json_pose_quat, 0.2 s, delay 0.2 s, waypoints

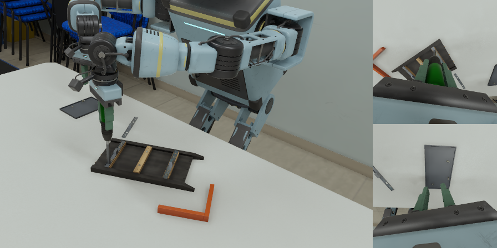R 423 -300 863, 0 0 -100, 27 -96 0, 30. L 638 33 920, 0 1 -100, -33 -94 -1, 31. Base. Camera 1243 746 1461, -70 -51 -50, -62 78 8
{"right": {"position": [0.423, -0.300, 0.863], "rotation": [0.000, -0.990, -0.138, -0.001], "gripper": 0.030}, "left": {"position": [0.638, 0.033, 0.920], "rotation": [0.004, -0.986, 0.169, 0.001], "gripper": 0.031}, "base": [0.000, 0.000, 0.000]}

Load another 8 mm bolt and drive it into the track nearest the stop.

{"right": {"position": [0.424, -0.299, 0.863]}, "left": {"position": [0.638, 0.032, 0.920], "rotation": [0.000, -0.986, 0.169, 0.001], "gripper": 0.000}, "base": [0.000, -0.001, 0.000]}
